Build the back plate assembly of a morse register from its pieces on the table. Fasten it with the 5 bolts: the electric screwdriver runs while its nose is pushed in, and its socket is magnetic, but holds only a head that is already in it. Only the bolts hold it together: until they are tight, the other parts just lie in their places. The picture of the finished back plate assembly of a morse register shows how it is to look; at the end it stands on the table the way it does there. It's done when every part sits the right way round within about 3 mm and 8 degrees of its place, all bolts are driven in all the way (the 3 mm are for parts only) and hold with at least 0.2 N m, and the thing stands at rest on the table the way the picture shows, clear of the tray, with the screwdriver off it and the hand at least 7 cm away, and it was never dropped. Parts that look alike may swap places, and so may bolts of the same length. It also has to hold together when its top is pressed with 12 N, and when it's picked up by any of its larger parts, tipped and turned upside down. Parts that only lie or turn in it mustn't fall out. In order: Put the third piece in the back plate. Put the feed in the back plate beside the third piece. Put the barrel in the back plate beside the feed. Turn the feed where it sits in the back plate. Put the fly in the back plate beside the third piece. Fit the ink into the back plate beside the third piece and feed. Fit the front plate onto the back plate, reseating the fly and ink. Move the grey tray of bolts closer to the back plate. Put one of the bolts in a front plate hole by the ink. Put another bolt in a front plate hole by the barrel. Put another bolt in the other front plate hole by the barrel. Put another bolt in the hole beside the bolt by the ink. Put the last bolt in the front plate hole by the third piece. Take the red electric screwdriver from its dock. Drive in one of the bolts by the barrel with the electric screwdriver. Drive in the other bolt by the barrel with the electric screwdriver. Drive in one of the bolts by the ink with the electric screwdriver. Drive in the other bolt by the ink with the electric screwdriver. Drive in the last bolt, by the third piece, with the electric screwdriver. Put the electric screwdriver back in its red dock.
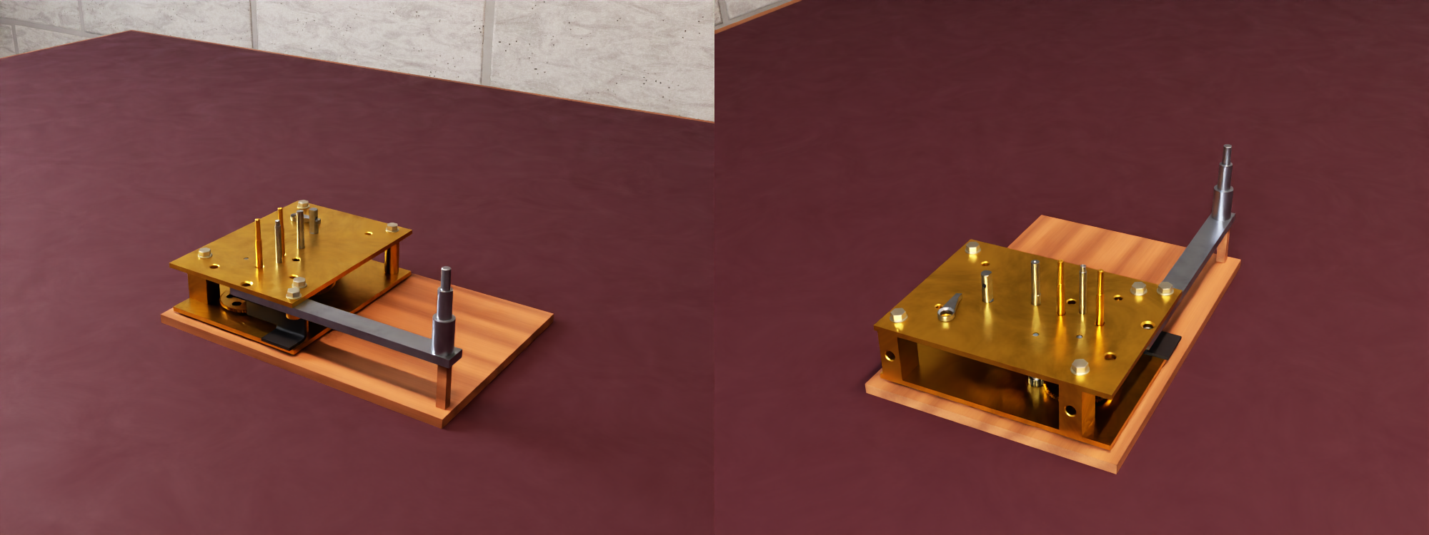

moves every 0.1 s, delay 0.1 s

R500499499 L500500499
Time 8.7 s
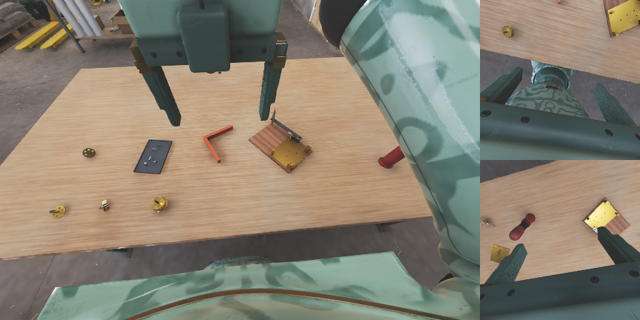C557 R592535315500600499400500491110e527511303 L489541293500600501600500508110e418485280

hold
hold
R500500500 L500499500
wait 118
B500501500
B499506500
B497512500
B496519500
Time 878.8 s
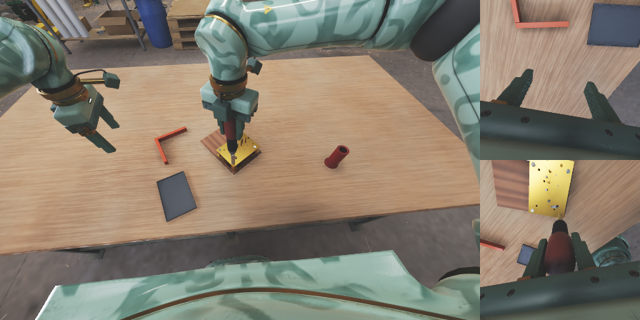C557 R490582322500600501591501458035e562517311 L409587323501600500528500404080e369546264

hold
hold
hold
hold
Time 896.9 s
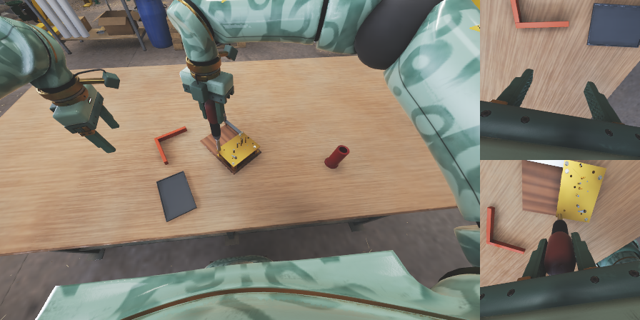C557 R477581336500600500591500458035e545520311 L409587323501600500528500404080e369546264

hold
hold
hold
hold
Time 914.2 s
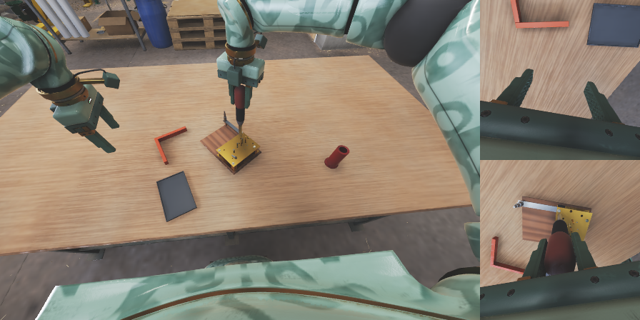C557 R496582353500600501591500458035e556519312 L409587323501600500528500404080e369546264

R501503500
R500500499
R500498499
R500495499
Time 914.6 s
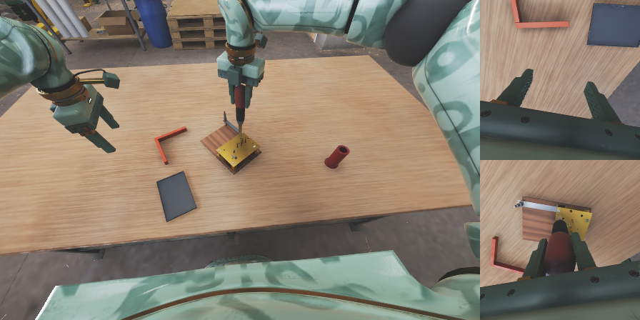C557 R496582353500600500591500458035e556519312 L409587323501600500528500404080e369546264

R501491499
R501485499
R501481500
R501486501
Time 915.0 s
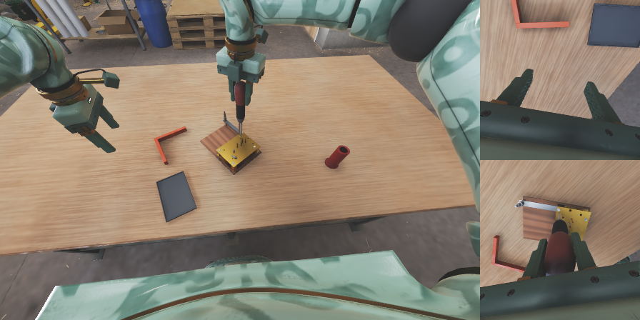C557 R496578353500600500591500458035e556517311 L409587323501600500528500404080e369546264

R501491502
R501496502
R501500501
R501503500
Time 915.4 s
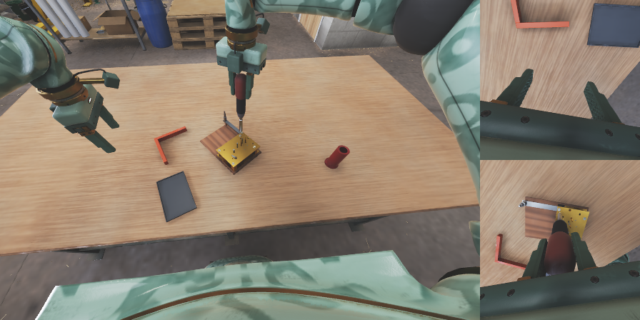C557 R497575354500600500591500458035e555515310 L409587323501600500528500404080e369546264

hold
R500500499
R500499499
hold
hold
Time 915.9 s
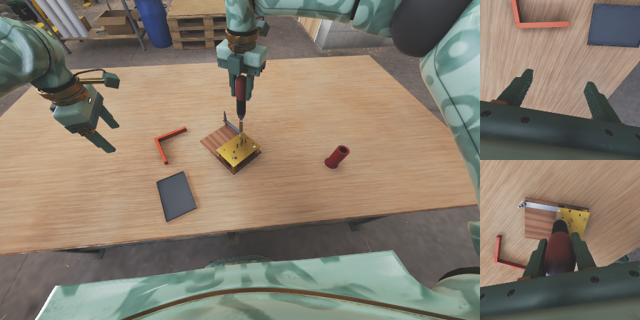C557 R497576354500600500591500458035e555516311 L409587323501600500528500404080e369546264

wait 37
R501500500
R502501502
R503502503
R502502503
R502502502
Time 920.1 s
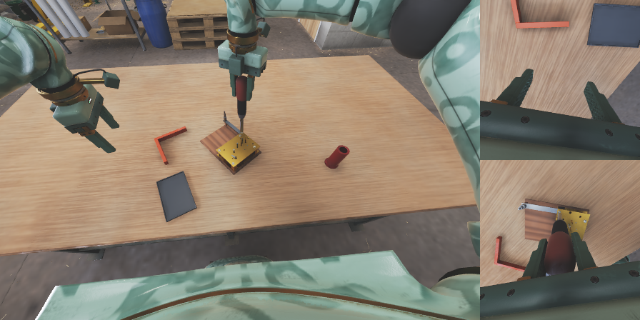C557 R497577355500600500591500458035e555517311 L409587323501600500528500404080e369546264

R502502502
R502501502
R501500500
R500500499
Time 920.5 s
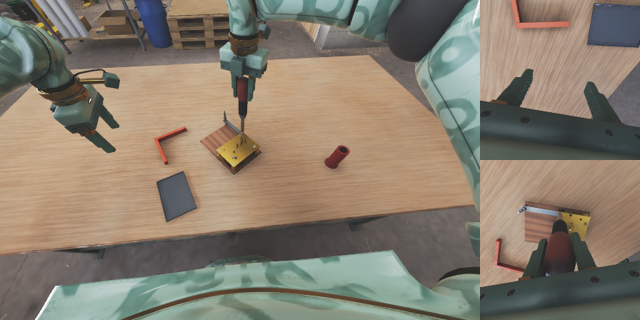C557 R498578356500600500591500458035e555518311 L409587323501600500528500404080e369546264

R500500499
R501501499
R501501499
R500498499
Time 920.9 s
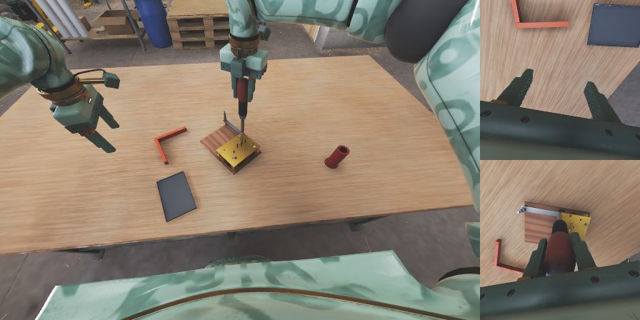C557 R498579356500600500591500458035e555518311 L409587323501600500528500404080e369546264

hold
hold
hold
hold
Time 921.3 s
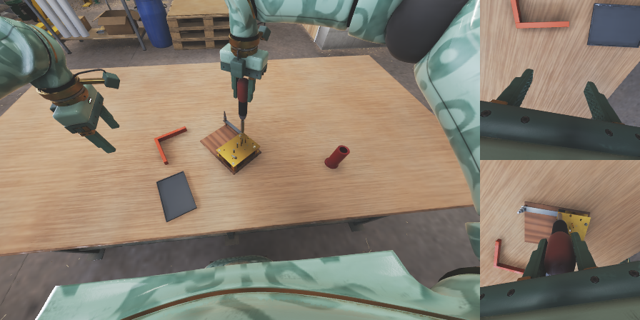C557 R498579356500600500591500458035e555518311 L409587323501600500528500404080e369546264

hold
hold
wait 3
R501499500
R500499500
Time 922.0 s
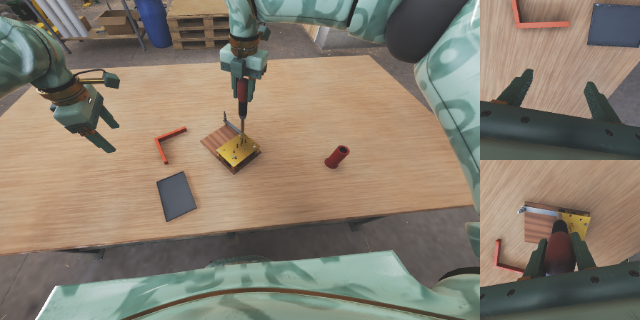C557 R498579356500600500591500458035e555518311 L409587323501600500528500404080e369546264

hold
hold
hold
R499499499500500501500
hold
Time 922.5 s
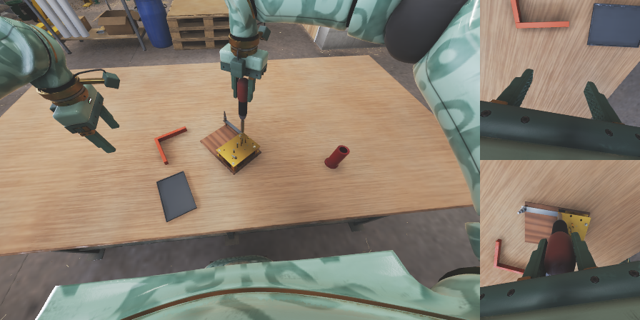C557 R498579357500600500591500458035e555518311 L409587323501600500528500404080e369546264

R499498499
hold
R500498499
hold
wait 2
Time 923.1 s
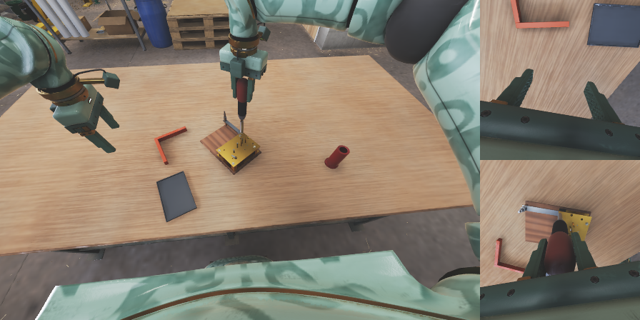C557 R498579356499600500591501458035e555518311 L409587323501600500528500404080e369546264

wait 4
R500499499
R500502499
R500504499
R500506500
R500505500
R500504500
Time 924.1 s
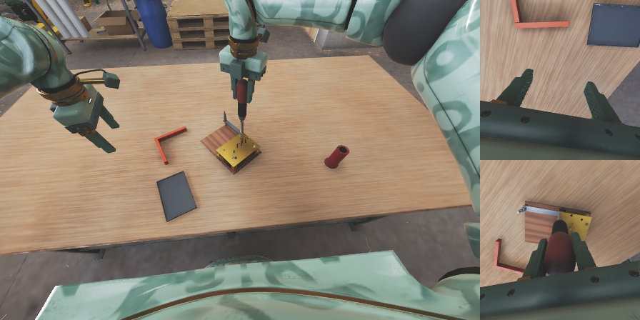C557 R498580357500600500591500458035e555519312 L409587323501600500528500404080e369546264

R500504499500500500500
R500504499
hold
R500504500
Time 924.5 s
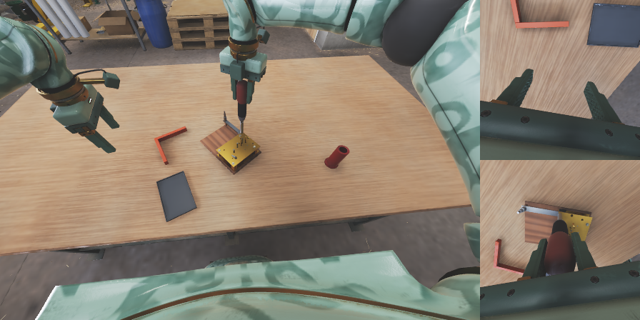C557 R498581357500600500591500458035e555519312 L409587323501600500528500404080e369546264

R501505499
hold
R500505500
R500505500
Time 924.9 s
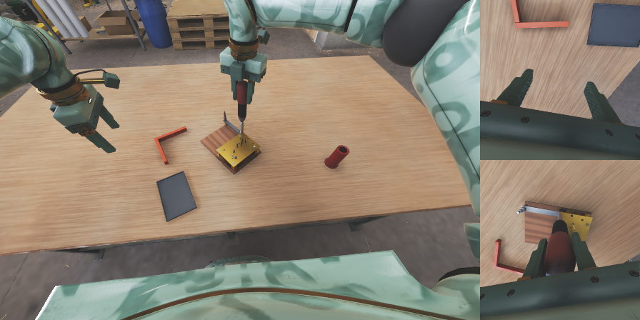C557 R498581357499600500591501458035e555519312 L409587323501600500528500404080e369546264

hold
R501505499
hold
R500505500
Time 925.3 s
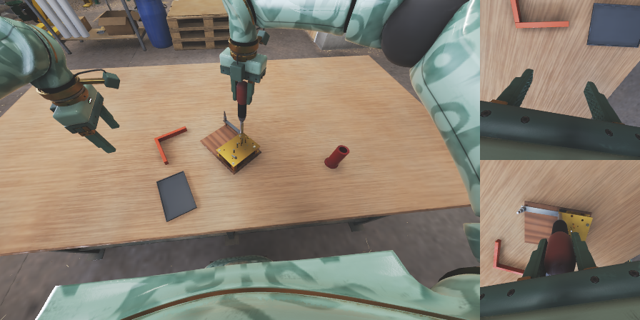C557 R498581357500600500591501458035e555520312 L409587323501600500528500404080e369546264

R500505500
R500506500
hold
hold
